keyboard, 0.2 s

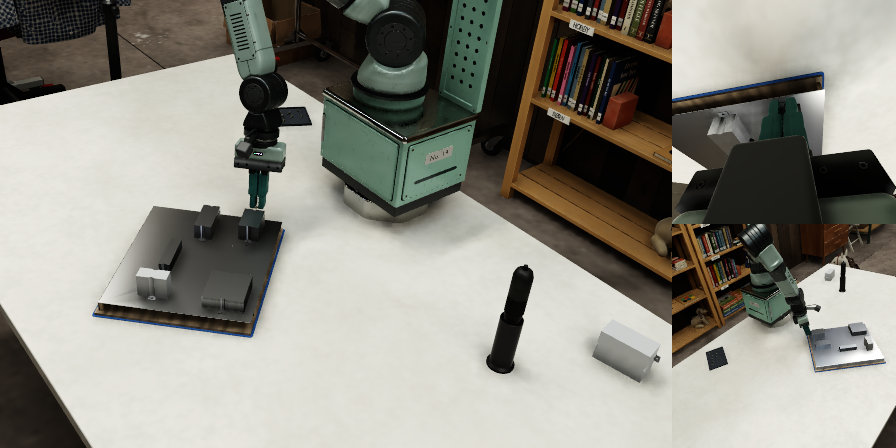R -98 862 1315, -2 98 -22, 99 0 -12, 6. Camera 1687, 4 57 82, 100 -7 0

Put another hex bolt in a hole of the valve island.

> a1 f12 s1 x1
